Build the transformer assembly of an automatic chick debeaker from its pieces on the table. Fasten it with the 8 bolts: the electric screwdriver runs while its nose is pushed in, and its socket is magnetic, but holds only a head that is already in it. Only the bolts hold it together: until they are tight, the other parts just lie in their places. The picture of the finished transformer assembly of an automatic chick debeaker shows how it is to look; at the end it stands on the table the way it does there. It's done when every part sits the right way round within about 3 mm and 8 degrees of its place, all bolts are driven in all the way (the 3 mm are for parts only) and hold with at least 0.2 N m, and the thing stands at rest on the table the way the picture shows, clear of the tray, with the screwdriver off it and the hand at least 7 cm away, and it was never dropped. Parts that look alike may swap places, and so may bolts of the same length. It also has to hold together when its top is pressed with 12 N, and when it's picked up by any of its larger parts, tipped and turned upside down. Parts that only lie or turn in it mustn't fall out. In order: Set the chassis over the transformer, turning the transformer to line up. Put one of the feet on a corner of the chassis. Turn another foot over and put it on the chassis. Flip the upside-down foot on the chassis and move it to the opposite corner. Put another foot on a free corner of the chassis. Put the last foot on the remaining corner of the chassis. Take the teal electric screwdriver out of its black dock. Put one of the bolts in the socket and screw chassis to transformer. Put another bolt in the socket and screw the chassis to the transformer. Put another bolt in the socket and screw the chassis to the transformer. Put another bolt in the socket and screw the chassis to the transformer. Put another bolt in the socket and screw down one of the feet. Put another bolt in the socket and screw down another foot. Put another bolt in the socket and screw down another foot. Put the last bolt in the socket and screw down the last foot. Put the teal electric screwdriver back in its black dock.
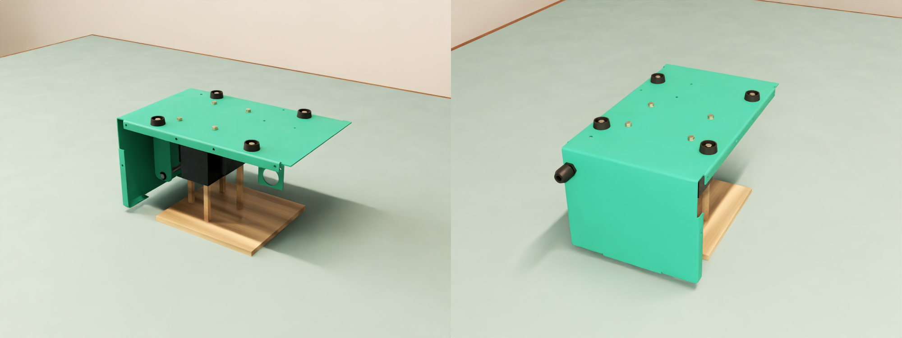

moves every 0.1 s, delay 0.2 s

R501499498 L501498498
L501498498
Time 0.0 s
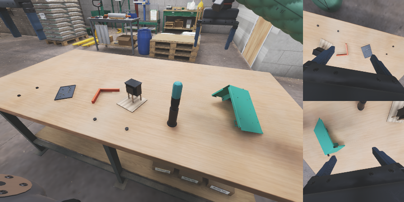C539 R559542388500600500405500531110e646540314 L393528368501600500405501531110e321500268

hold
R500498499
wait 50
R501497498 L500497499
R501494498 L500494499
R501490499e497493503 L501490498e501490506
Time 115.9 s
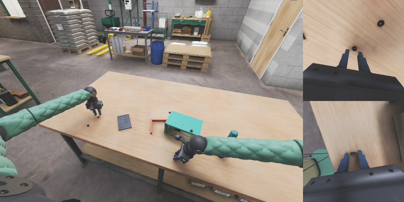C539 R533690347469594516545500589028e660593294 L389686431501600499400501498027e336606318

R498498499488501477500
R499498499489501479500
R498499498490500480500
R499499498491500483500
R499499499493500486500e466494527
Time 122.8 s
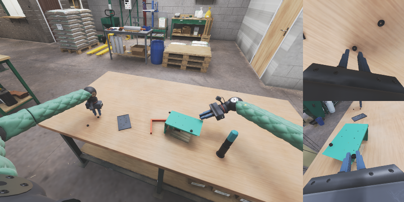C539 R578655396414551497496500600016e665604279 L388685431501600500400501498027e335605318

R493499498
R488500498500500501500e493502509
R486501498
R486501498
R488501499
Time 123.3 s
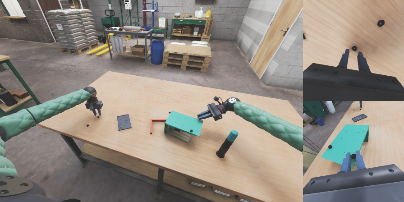C539 R573656396413550497496500600016e664605280 L388685431501600500400501498027e335605318

R492502499
R496503499
R499503498
R500501499
R501500499
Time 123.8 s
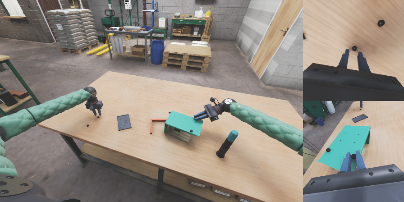C539 R569658396413550497496500600016e663606281 L388685431501600500400501498027e335605318

R500499499500500500511
hold
hold
hold
hold
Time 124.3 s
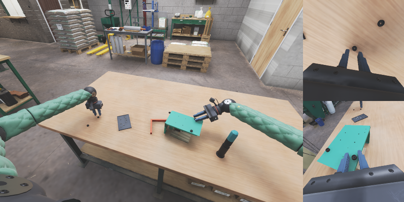C539 R569658396413550497496500600027e662606282 L388685431501600500400501498027e335605318

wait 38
R501498498
R503495498 L500500498
R506490498500500499536 L500503497
R511482494501500496500 L500507497501500500500
R515475489501499491500 L499508497
R519469481502499484500 L499508497
R521465474503498479500 L500506497
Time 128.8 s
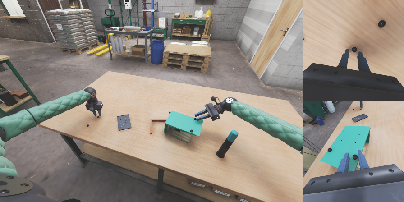C539 R572654395416553497496500600044e666600279 L388688430501600500400501499027e335606317

R524466468503498476500 L501504497
R527469464502498475500e518451487 L500502498500500501497
R529473461502498474500 L500501499
R529476460501497474500
R528479459501497474500 L500501499500500500497
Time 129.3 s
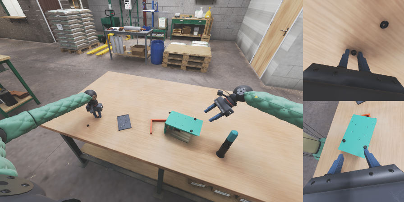C539 R584638380443582498493497600063e678576269 L388691430500600500400500499025e336607317

R528482458501497474500
R528488458501497476500 L500501499500500500497
R528494460501498477500e506481485
R522500469500498482500 L500501499500500500497e505507504
R513503480499499489500e501495498
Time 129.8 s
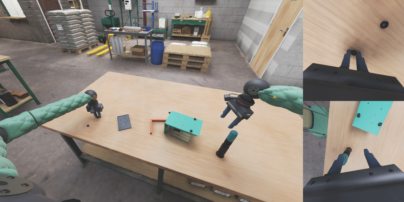C539 R599629359486599500487498599063e685561258 L388691430501600500400501499018e336607318

R507504489 L500501499500500500497
R503498497500500498500
hold
hold
hold
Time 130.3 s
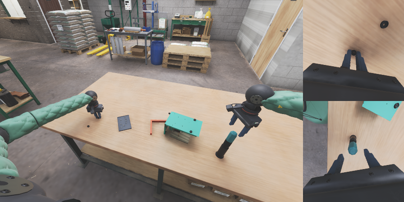C539 R604632352500600500486500599063e685561256 L388693430500600500400500499016e336609318

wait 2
L500497499
L501493498
L505484497501503500500
L512475495501507500500
L524471491500515500500
L534473487500523500500
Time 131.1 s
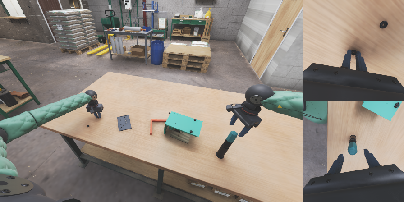C539 R604632352500600500486500599063e686561255 L389689429500600501400500502016e335606317

L541475485500528500500
L545477483500529500500
L548479483500530500500
L550479483500531500500
L548481483500531500500
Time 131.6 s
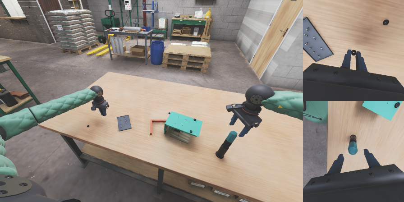C539 R604632352500600500486500599063e685561256 L409676423501600501411500545016e336605320

L548482483500531500500
L549485483499531500500
L550487483499531500500
L549488482500530500500
L550487481500531500500
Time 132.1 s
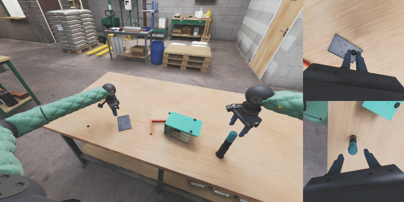C539 R604632352500600500486500599063e685561256 L434668415500600500450500587016e344609328

L551487481500531500500e527510523
L550488482500531500500
L551488482500531500500
L550487483500530499500
L549488483500530499500
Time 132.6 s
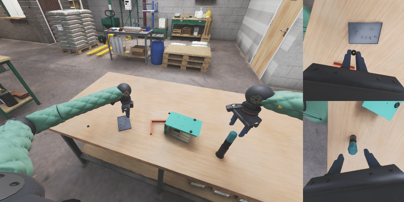C539 R604632352500600500486500599063e685561255 L461663406500600500506500600016e356614338

L551488481500531500500
L550489480500530500500
L550489480500530500500
L550492481500531500500
L550495482500531500500
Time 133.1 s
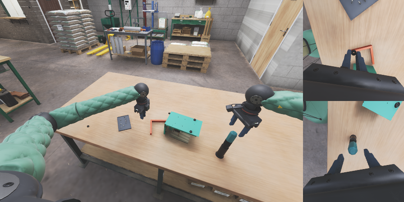C539 R604632352500600500486500599063e685561255 L487657397500600500558500581016e373618350

L550498482499530499500
L550499482500530499500
L549501482500530500500
L547501483500530500500
L539504485500525499500
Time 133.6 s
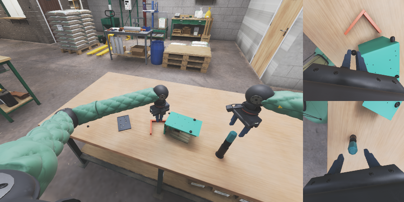C539 R604632351500600500486500599063e684561255 L514656387500600499593500537016e395620360

R498498499 L530507488500519499500
L517508494500511500500
L507505497500505500500
L500502499
L499500499500500499500
